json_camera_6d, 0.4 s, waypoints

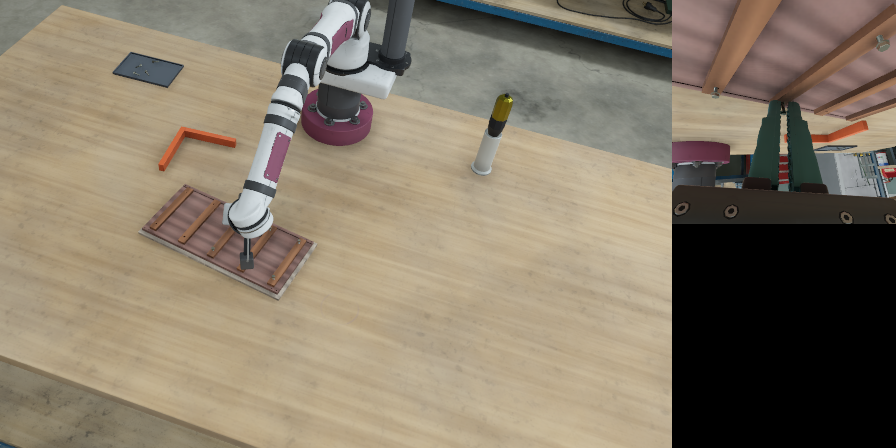R -189 -17 1305, -21 -2 98, -97 -10 -21, 6. Camera 1781, 9 -66 -75
{"arm": {"position": [-0.189, -0.017, 1.305], "rotation": [-0.100, 0.995, -0.002, -0.973, -0.099, -0.208], "gripper": 0.006}}

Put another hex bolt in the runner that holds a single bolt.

{"arm": {"position": [-0.189, -0.021, 1.306], "rotation": [-0.102, 0.995, -0.009, -0.972, -0.101, -0.213], "gripper": 0.000}}
